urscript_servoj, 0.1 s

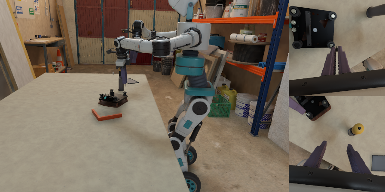R joints 82 13 -70 97 80 -95 -131, 445 46 229, 11 22 -97, 54 -83 -13, 60. L joints 76 61 -78 101 -83 82 35, 446 259 135, -3 -28 -96, -4 -96 28, 7. Torso joints 356. Base. Camera 131 1553 491, 13 -94 -32, -99 -15 4
servoj([1.4338, 0.2207, -1.2263, 1.6869, 1.3894, -1.6549, -2.2949]) # right
rq_move(135) # right
servoj([1.3206, 1.0733, -1.3688, 1.7703, -1.4478, 1.4277, 0.6159]) # left
rq_move(241) # left
set_torso([0.356])
set_base([0.000, 0.000, 0.0000])

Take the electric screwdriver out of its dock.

servoj([1.5252, 0.1106, -1.2550, 1.4064, 1.4511, -1.7643, -2.2513]) # right
servoj([1.3896, 1.1429, -1.4440, 1.8348, -1.6014, 1.4162, 0.7873]) # left
rq_move(255) # left
set_torso([0.357])
set_base([0.000, 0.000, 0.0003])
